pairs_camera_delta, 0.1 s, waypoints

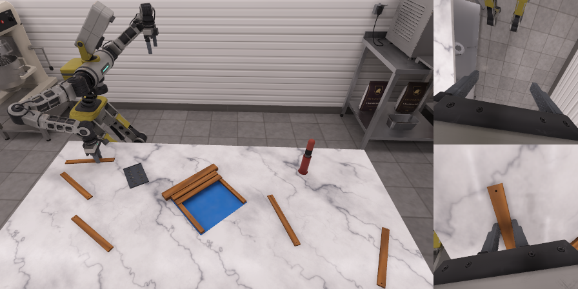R -640 78 1410, 1 76 65, 5 65 -76, 26. L -378 -570 1540, 1 76 65, 6 -65 75, 110. Base. Camera 987, -1 -76 -65

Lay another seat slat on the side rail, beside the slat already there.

R: position x=+0 y=-11 z=-10 rotation rx=+0.2 ry=+0.4 rz=+0.0 grip=-4 | L: position x=+0 y=+0 z=+0 rotation rx=+0.0 ry=-0.2 rz=-0.1 | base forward=+1 left=+0 turn_left=+0.0
